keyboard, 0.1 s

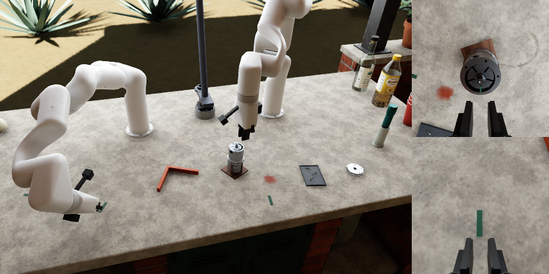R -377 861 750, 16 80 58, 96 0 -27, 17. L 147 748 1009, -1 100 0, -41 0 91, 17. Camera 930, 0 61 80, 100 0 0

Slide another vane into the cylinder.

L> d1 r1
